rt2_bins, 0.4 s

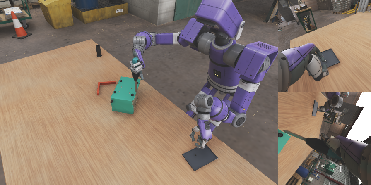R 570 -207 299, 94 9 -34, -11 99 -6, 0, tips 65 96 78, 21 32 78, 5 29 72, -11 24 53. L 467 204 51, 32 -15 -93, -22 -97 8, 3, tips 18 -34 106, 18 -60 108, 6 -43 74, -10 -40 66. Base. Camera 1009 461 845, -46 -61 -65, -79 61 0

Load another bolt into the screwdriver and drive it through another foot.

0 128 128 128 128 128 128 255 128 128 128 128 128 128 128 128 128 128 128 128 121 139 115 137 137 208 248 128 128 128 128 128 128 128 128 128 128 128 128 128 128 128
